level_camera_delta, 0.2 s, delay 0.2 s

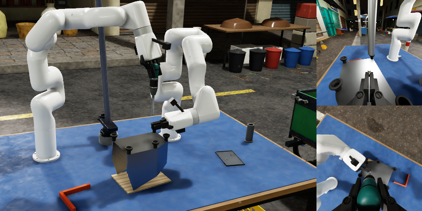R 3 401 1526, 32 92 -21, -56 1 -83, 34. L 27 642 1530, -94 18 -28, -29 -1 96, 2. Camera 882, 2 34 94, 100 -5 0

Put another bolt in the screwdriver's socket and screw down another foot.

R500503500500500500466 L501488501498502503498
